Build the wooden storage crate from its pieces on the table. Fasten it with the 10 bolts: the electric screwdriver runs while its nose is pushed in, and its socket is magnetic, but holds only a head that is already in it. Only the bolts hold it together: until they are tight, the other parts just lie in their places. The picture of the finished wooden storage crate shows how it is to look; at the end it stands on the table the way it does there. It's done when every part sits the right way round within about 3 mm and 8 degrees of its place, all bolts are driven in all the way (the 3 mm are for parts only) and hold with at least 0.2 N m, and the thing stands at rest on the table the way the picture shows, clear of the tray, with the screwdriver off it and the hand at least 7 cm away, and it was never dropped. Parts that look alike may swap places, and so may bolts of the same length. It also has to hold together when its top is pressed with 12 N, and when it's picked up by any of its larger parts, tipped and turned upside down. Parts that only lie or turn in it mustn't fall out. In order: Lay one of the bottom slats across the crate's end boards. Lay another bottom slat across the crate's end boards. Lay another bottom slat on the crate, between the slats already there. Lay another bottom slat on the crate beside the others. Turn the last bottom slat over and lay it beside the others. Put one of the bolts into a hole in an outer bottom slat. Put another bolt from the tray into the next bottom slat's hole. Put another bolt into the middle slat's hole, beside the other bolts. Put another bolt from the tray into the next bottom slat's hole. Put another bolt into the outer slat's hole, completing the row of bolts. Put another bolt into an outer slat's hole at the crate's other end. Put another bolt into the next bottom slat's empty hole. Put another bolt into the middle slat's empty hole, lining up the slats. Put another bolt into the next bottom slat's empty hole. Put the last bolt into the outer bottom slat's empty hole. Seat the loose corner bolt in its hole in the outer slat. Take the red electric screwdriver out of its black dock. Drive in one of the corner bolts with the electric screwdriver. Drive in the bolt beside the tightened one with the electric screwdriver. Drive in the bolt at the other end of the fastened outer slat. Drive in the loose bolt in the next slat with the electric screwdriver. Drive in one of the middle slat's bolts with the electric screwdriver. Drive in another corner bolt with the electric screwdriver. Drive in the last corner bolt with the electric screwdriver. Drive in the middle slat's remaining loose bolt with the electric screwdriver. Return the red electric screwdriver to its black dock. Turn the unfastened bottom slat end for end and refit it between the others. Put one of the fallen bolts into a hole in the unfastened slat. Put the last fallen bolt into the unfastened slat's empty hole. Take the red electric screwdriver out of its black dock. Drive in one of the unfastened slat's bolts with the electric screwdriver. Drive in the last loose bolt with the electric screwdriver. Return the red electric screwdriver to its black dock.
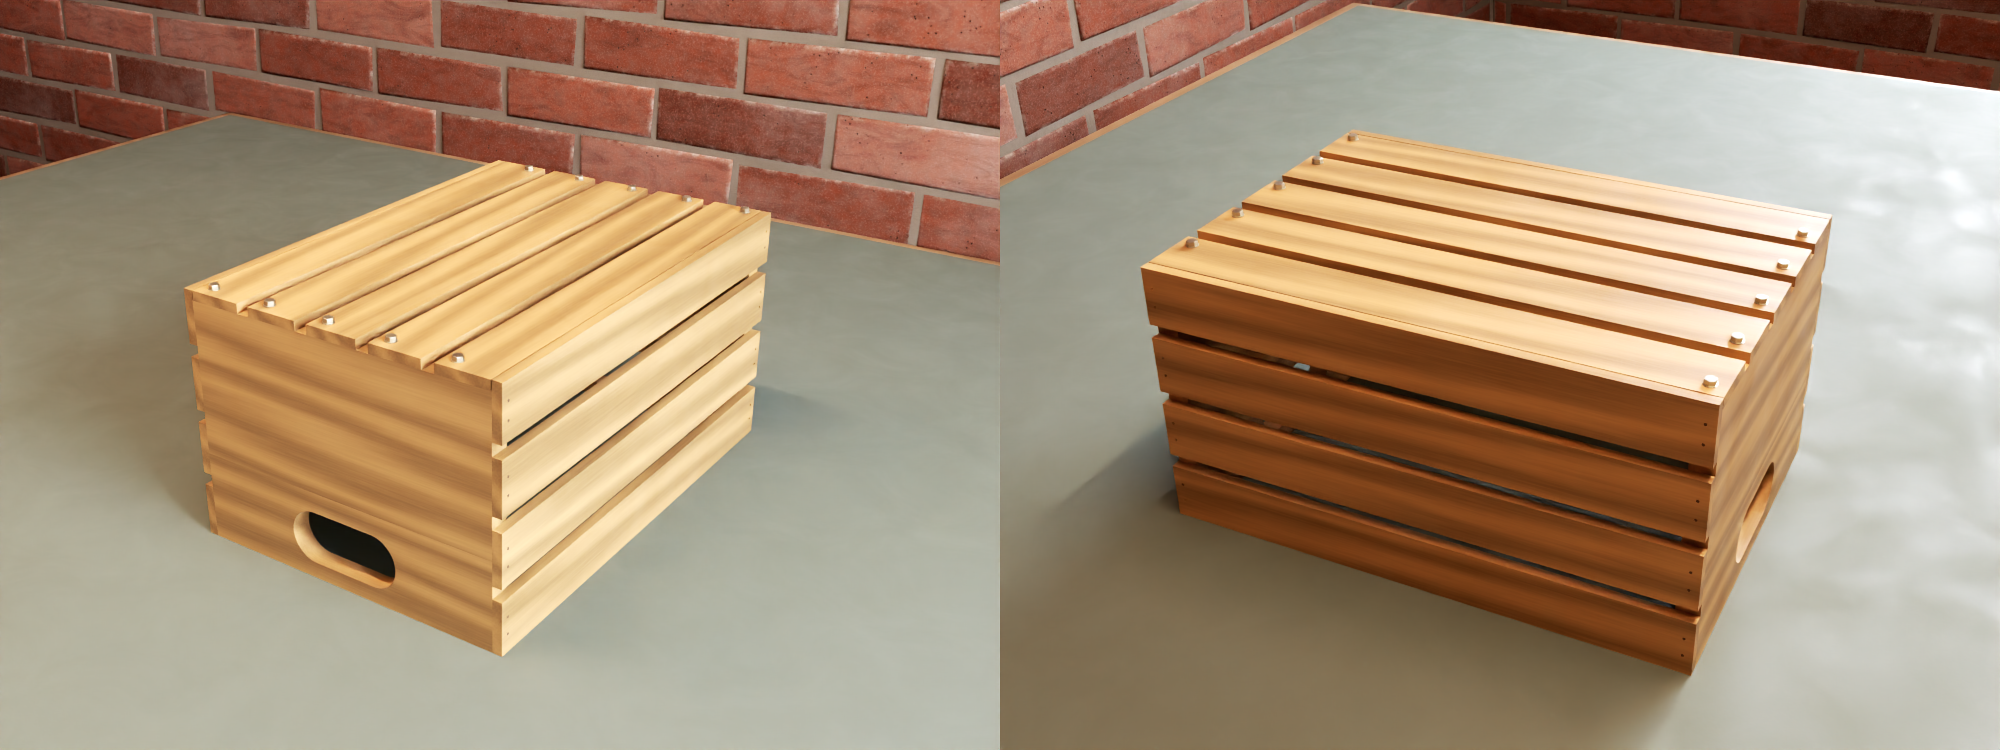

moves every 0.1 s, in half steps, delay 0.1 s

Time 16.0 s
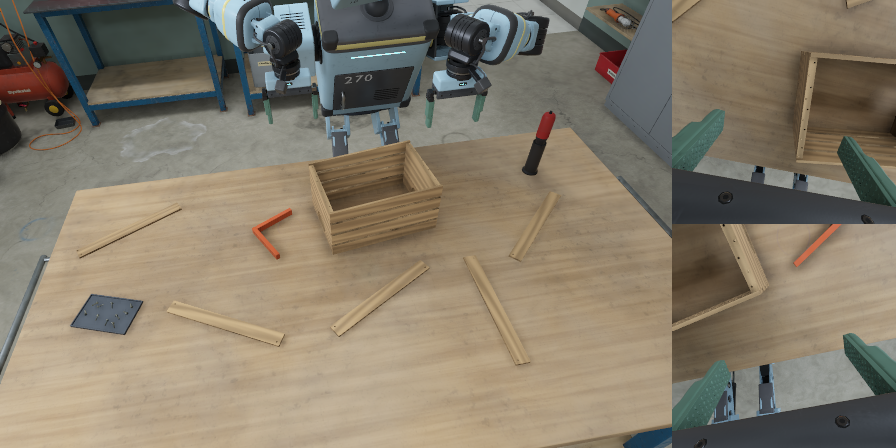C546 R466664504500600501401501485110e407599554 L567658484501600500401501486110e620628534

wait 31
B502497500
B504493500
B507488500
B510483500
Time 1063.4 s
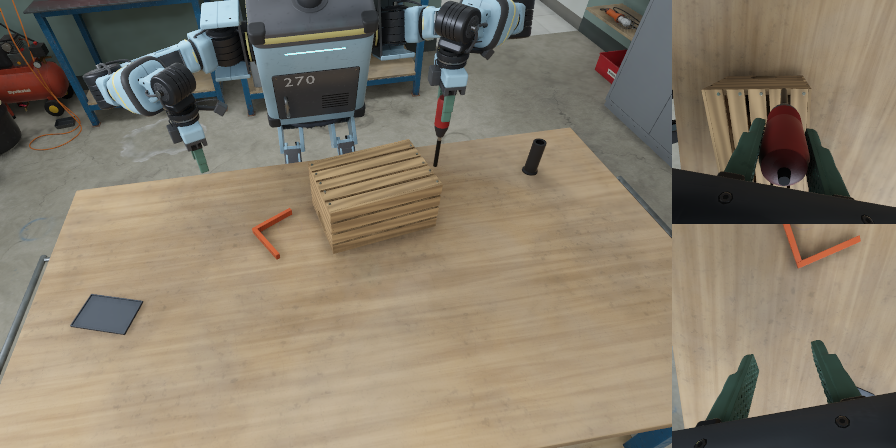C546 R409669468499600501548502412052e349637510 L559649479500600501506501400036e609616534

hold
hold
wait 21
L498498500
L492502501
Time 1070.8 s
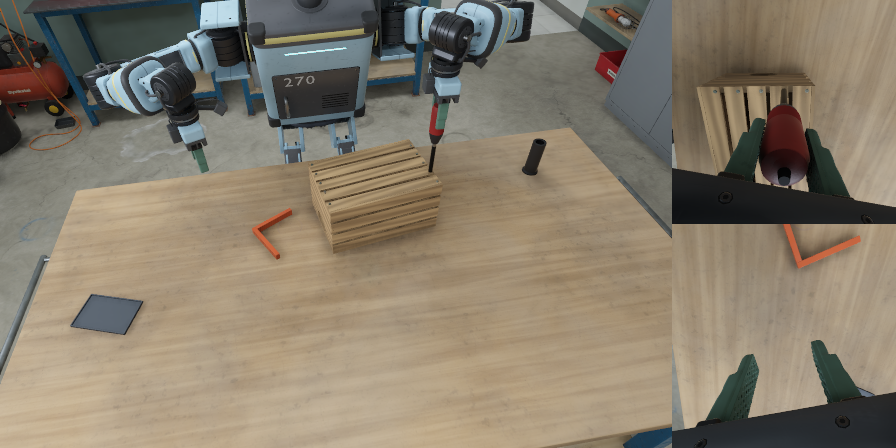C546 R409669468499600501548501412052e349637510 L557654479499600500506500400036e609618533

L500506500
hold
hold
hold
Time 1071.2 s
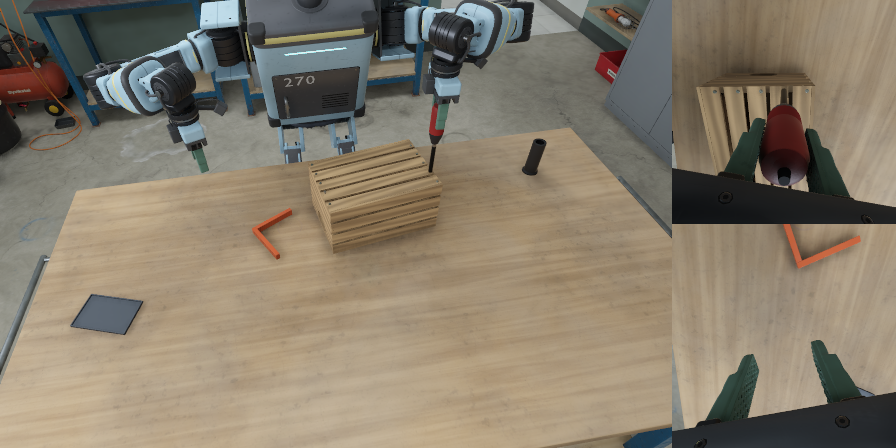C546 R409669468499600501548501412052e349637510 L557655479499600500506500400036e609618533

L502506500
hold
hold
L500506500
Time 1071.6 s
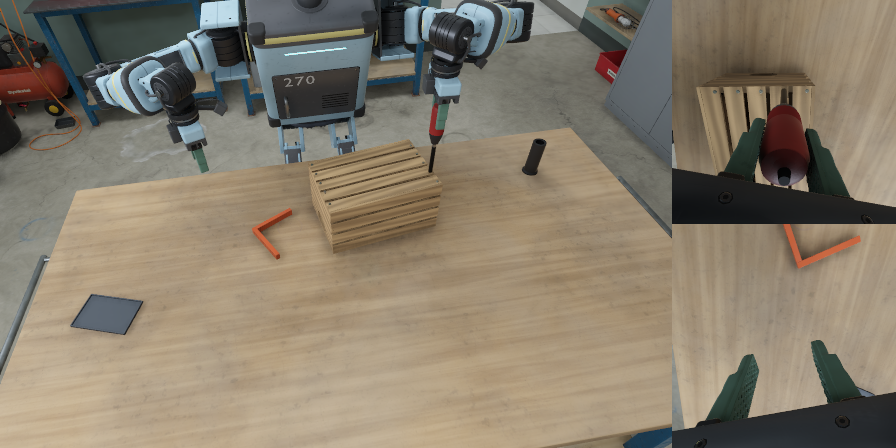C546 R409669468499600501548501412052e349637510 L557655479499600500506500400036e609618533

hold
L500508500
hold
L502506500
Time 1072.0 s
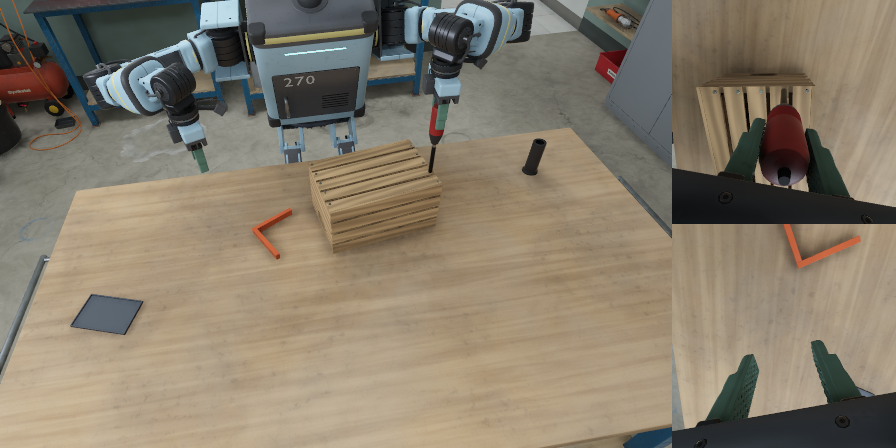C546 R409669468499600501548501412052e349637510 L557655479499600500506500400036e609618533

hold
hold
hold
L500508500
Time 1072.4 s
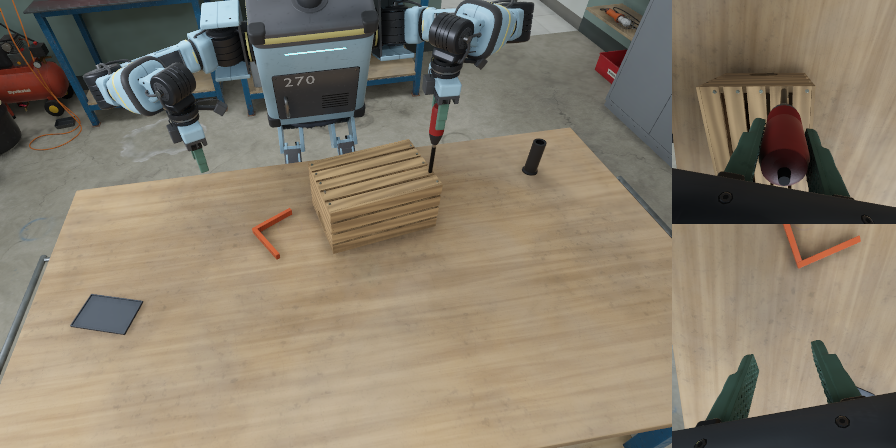C546 R409669468499600501548501412052e349637510 L557655479499600500506500400036e609619533

hold
L500506500
hold
L502506500
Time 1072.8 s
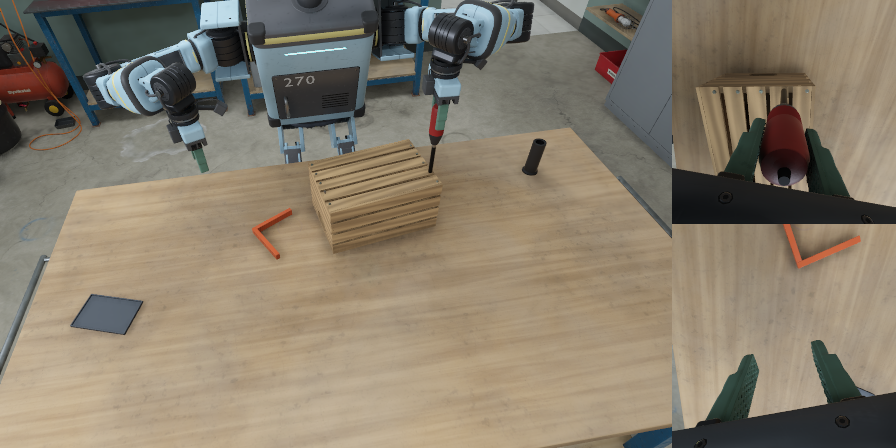C546 R409669468499600501548501412052e349637510 L557655479499600500506500400036e609619533

hold
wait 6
L500490500
L498472500
L484456498
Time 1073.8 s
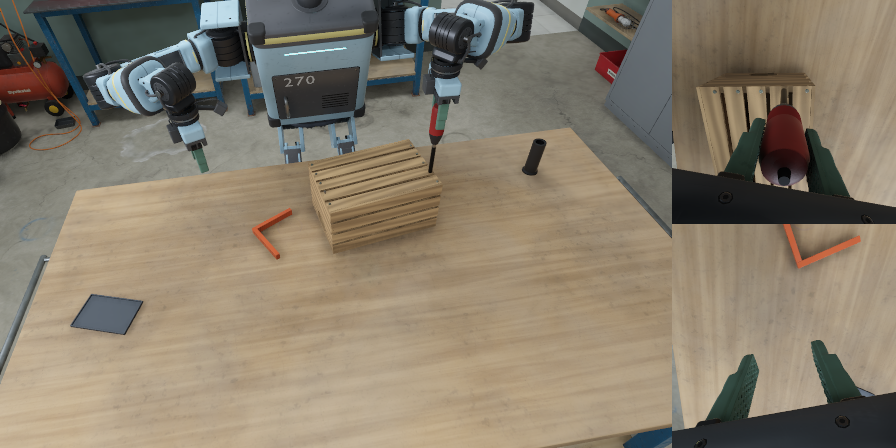C546 R409669468499600501548501412052e349637510 L557654479499600501506501400036e609618533

L463446492e472454481
L438464485
L415488480e450468453
L407502477
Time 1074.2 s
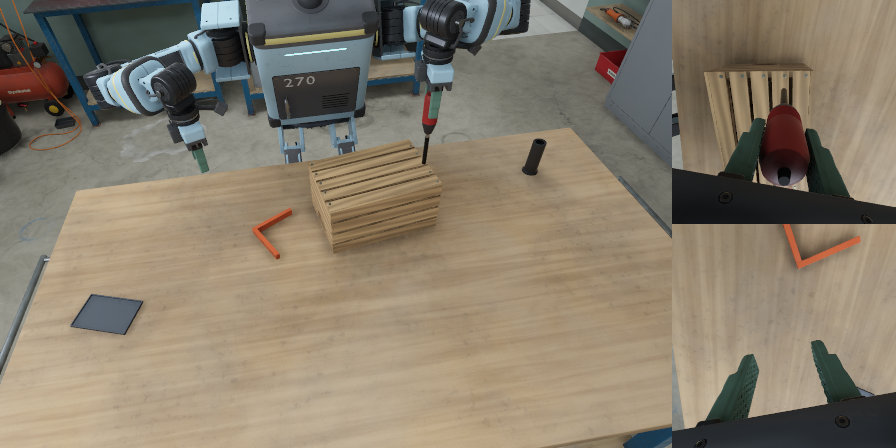C546 R410669468499600501548501412052e350637510 L549645477500600501506501400036e603611528

L406504475
L407508477
L407502477e430486454
L407502477
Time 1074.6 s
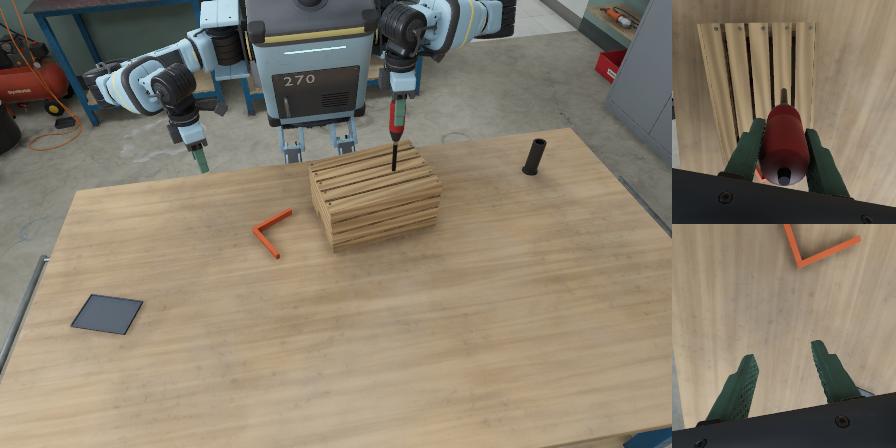C546 R410669468499600501548502412052e349636510 L531646473500600501506501400036e589608516

L407502477
L407500477
L407504479e418492467
L413504480
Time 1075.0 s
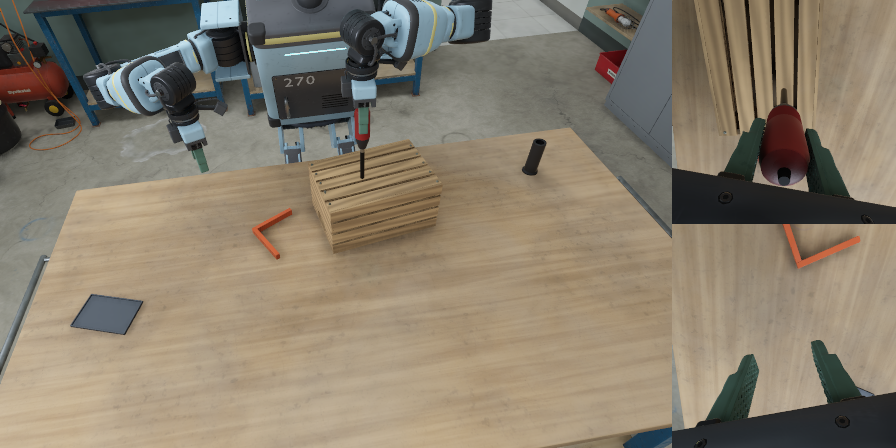C546 R409669468499600501548501412052e349637510 L508647467500600501506501400036e572606507

L421502481
L440504485
L461504491
L483502496
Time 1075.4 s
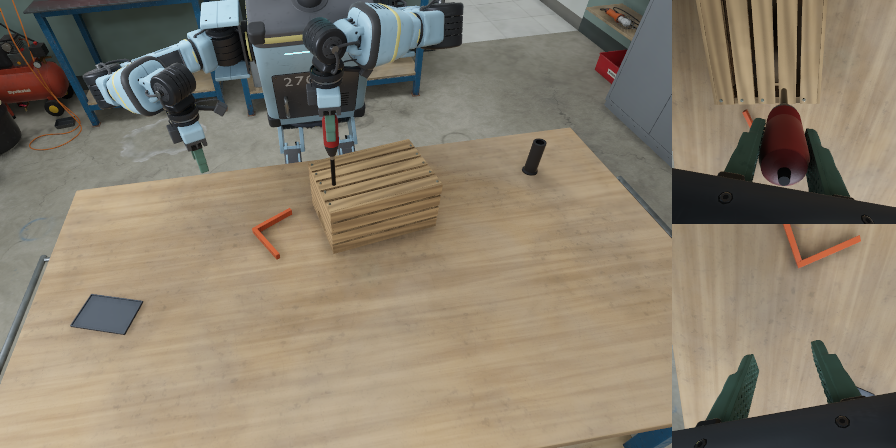C546 R409669468499600501548502412052e349637510 L491648462500600501506501400036e556606502

L496500498
hold
hold
hold
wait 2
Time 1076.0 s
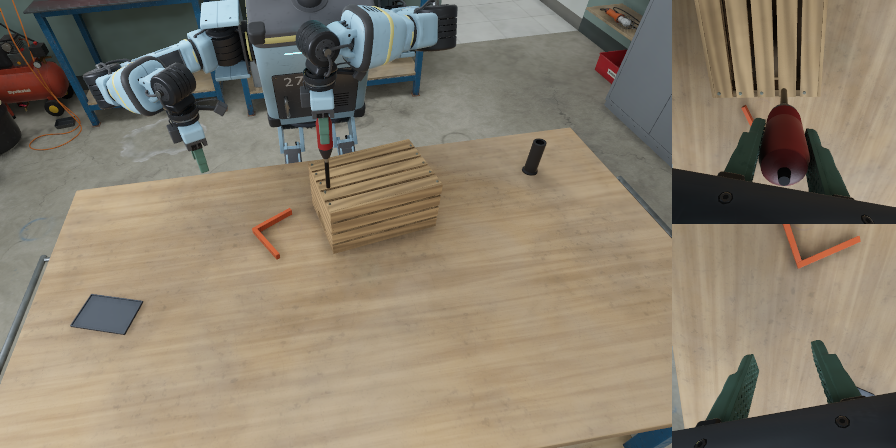C546 R409669468499600501548501412052e349637510 L488649462500600501506501400036e553606501

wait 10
L496500500
L492504499
L490508499
L490508499
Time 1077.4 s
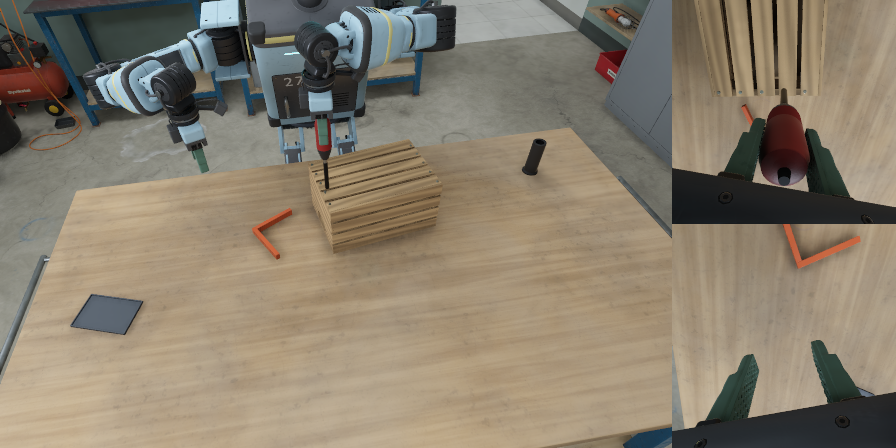C546 R409669468499600501548501412052e349637510 L487650461500600500506501400036e553606501

L494508501
L498508500
L500508500
L500508500
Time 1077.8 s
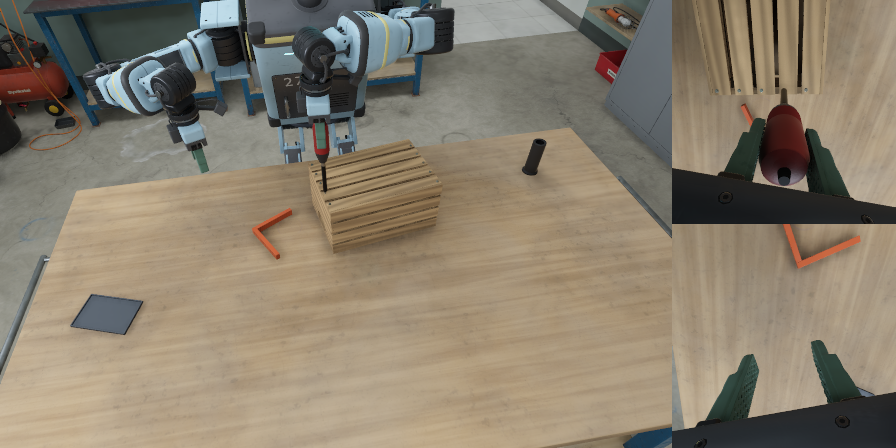C546 R409669468499600501548501412052e349637510 L486652461500600500506500400036e552607501

L500508502
L500510500
L500508500
hold
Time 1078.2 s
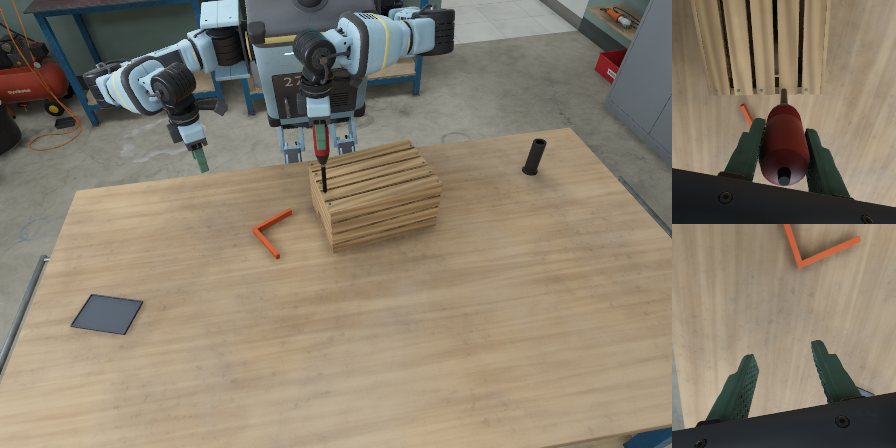C546 R409669468499600501548501412052e349637510 L486653461499600500506500400036e552608500

hold
hold
L502506500
hold
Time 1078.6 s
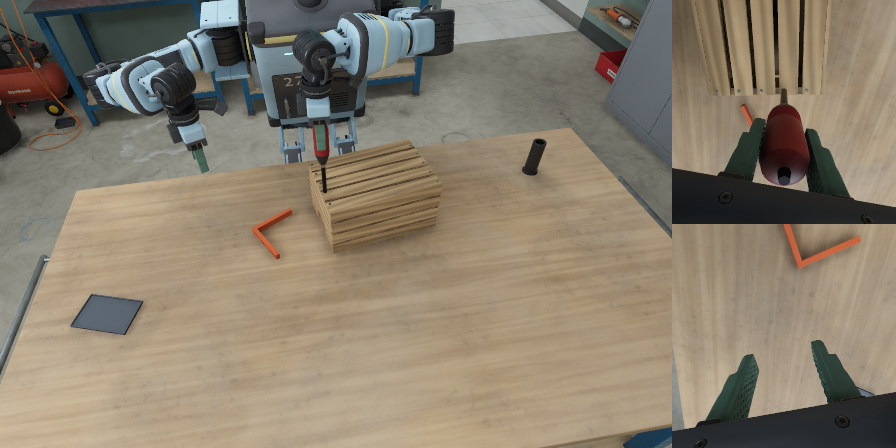C546 R409669468499600501548501412052e349637510 L486653462499600500506500400036e552608500

L500506500
L500506500
L500508500
hold
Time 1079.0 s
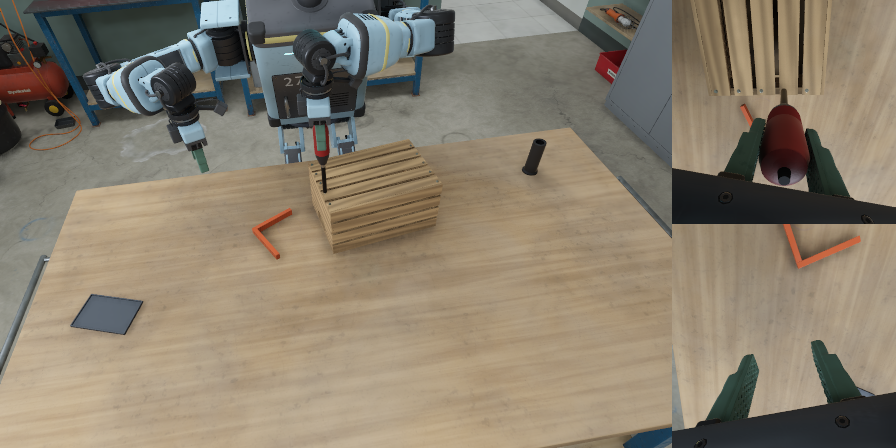C546 R409669468499600501548501412052e349637510 L486653462499600500506500400036e552608500

hold
hold
hold
hold
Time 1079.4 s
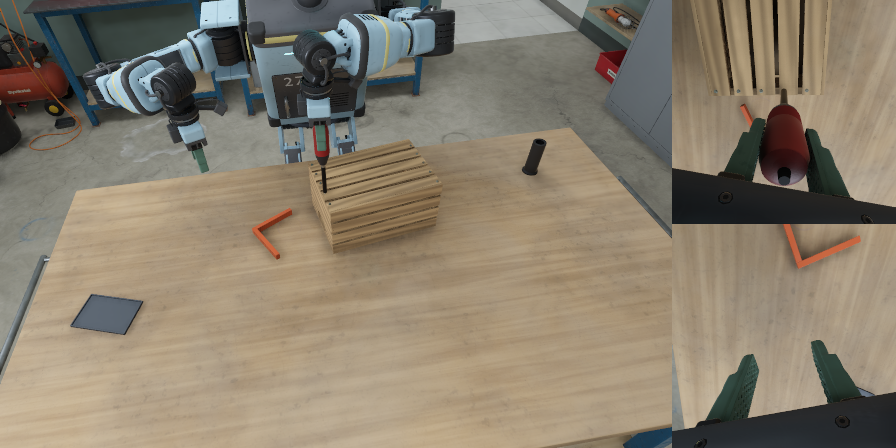C546 R409669468499600501548501412052e349637510 L486654462499600500506500400036e552608500

hold
hold
Le489610471
hold
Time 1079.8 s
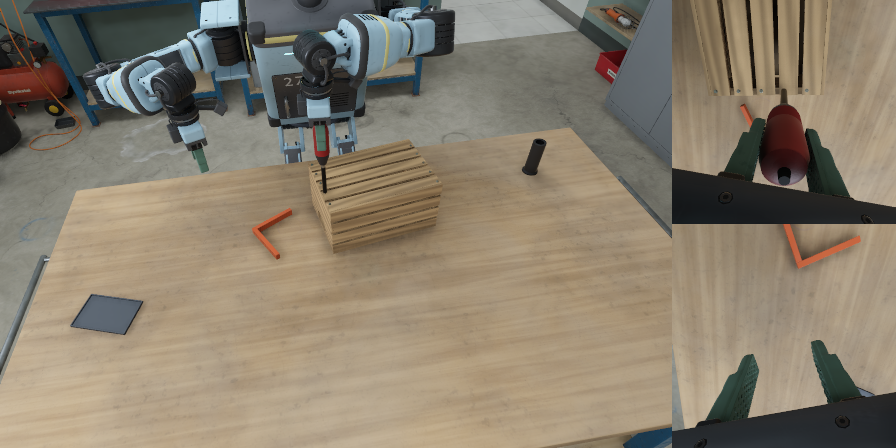C546 R409669468499600501548501412052e349637510 L486653462499600500505500400036e552608500

L504504498
hold
L502506500
hold
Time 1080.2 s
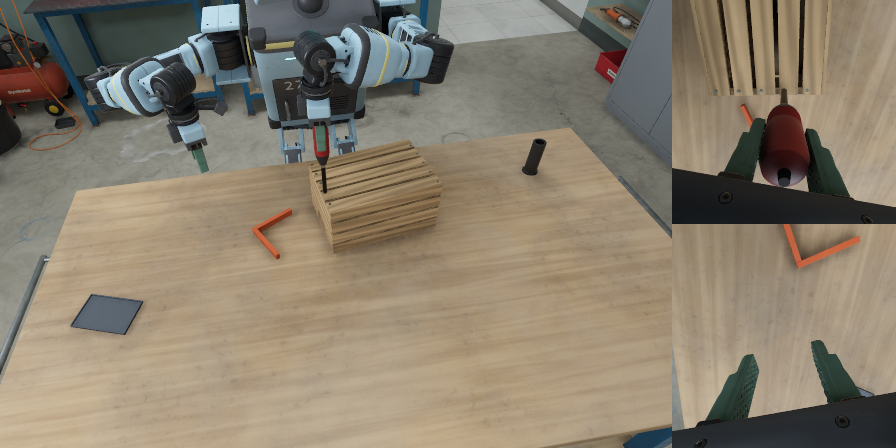C546 R409669468499600501548501412052e350639509 L486654461499600500506501400036e551622496

hold
L500508500
hold
hold
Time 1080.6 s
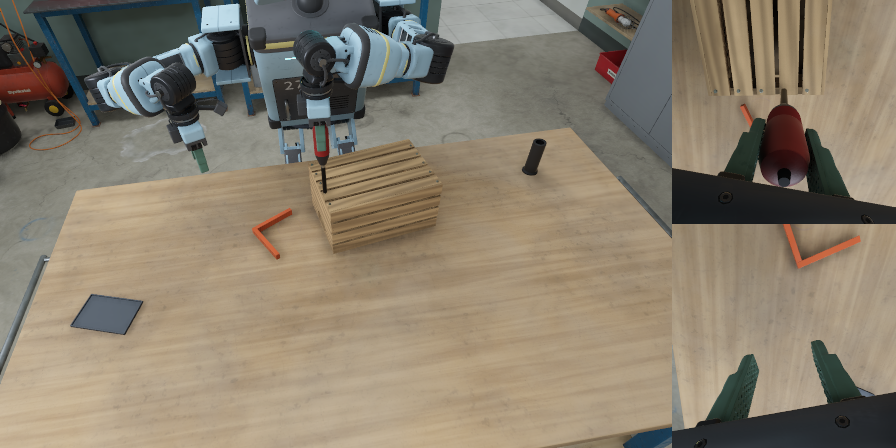C546 R409669468499600501548501412052e350639509 L486654462499600500506500400036e551622497

hold
hold
L502508500
hold
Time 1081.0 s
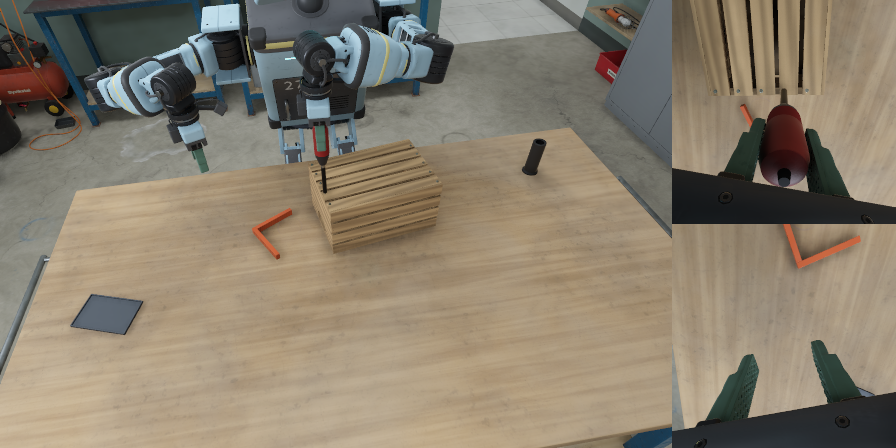C546 R409669468499600501548501412052e350639509 L486654462499600500506500400036e551622496

hold
hold
hold
hold
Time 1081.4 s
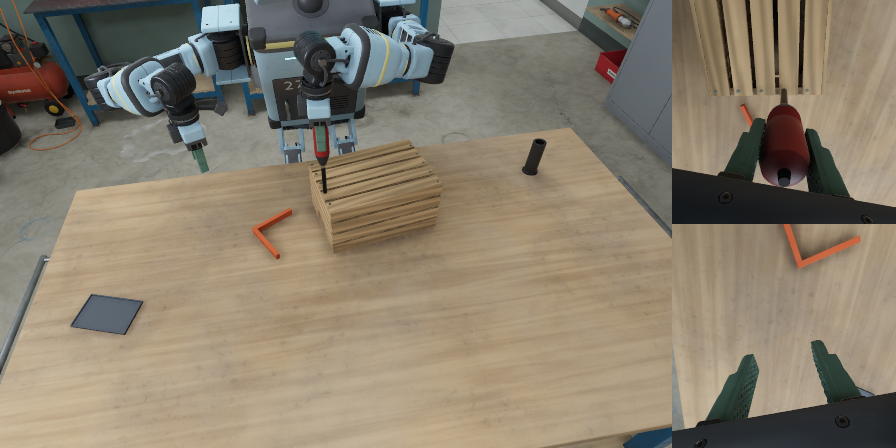C546 R409669468499600501548501412052e350639509 L486654462499600500506500400036e551622496

L500508500
hold
hold
hold
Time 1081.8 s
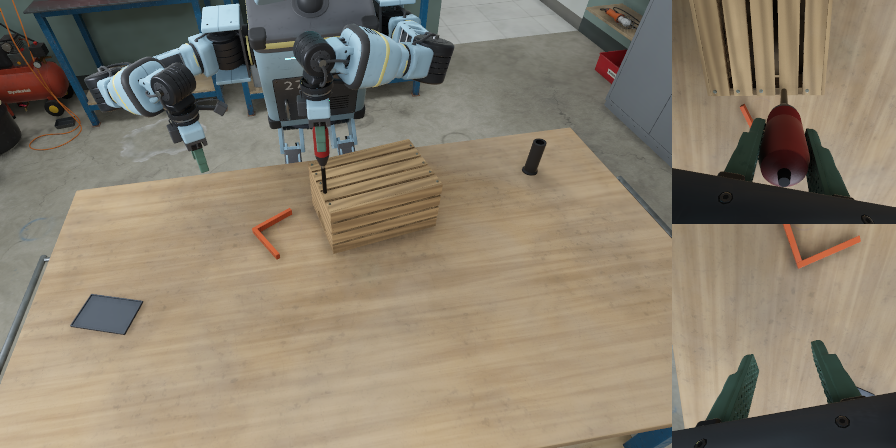C546 R409669468499600501548501412052e350639509 L486654462499600500506500400036e551622496

hold
hold
hold
hold
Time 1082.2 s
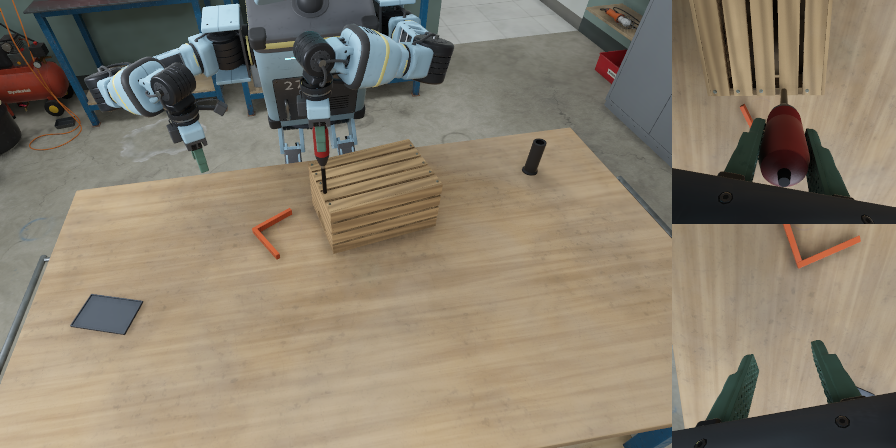C546 R409669468499600501548501412052e350639509 L486654462499600500506500400036e551622496

L502508500
hold
hold
hold
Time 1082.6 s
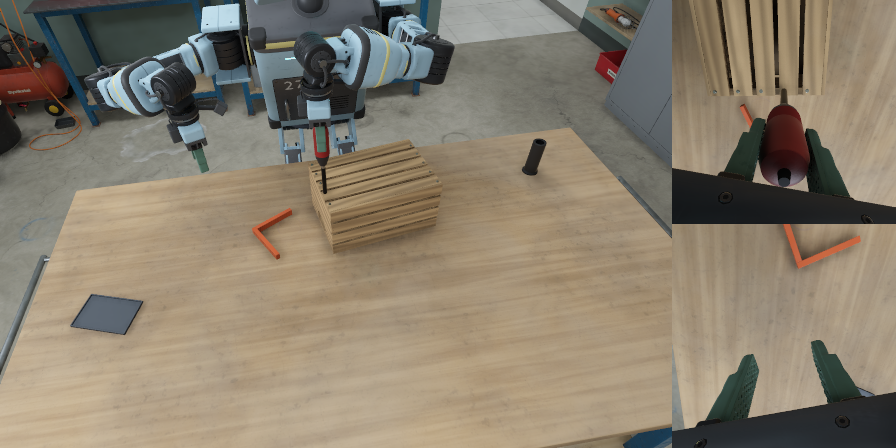C546 R409669468499600501548501412052e350639509 L486655462499600500506500400036e551622496

hold
hold
hold
hold
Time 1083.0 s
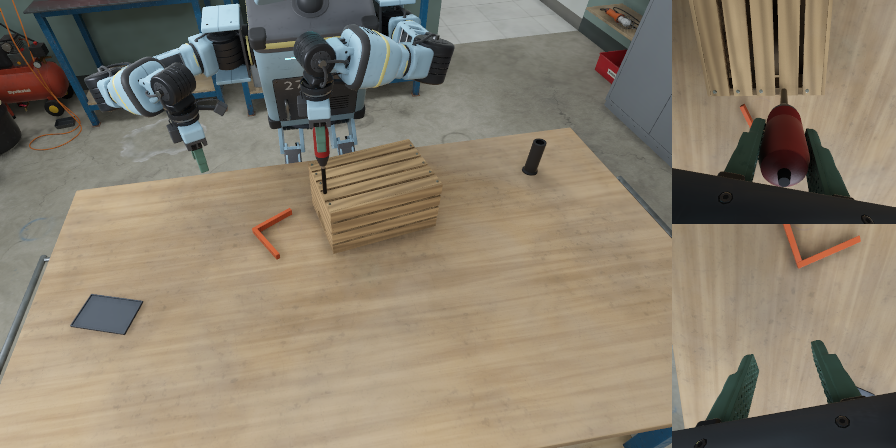C546 R409669468499600501548501412052e350639509 L486655462499600500506500400036e551622496

L500508500
hold
hold
hold
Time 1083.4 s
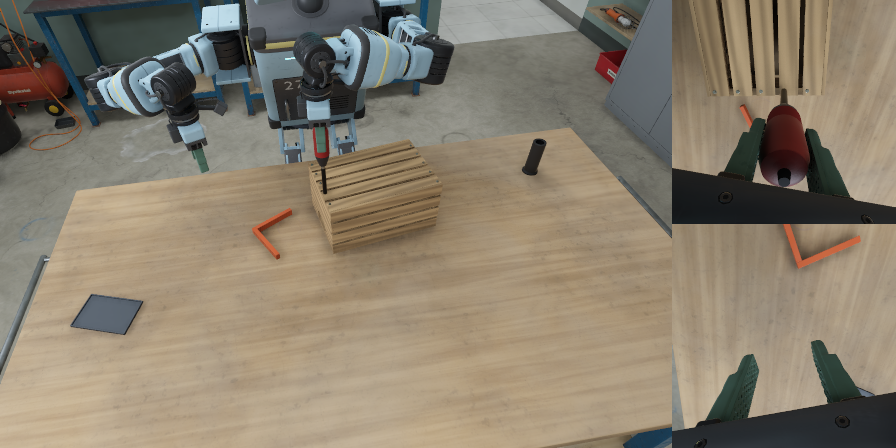C546 R409669468499600501548501412052e350639509 L486655462499600500506500400036e551623496

hold
L502508500
hold
hold
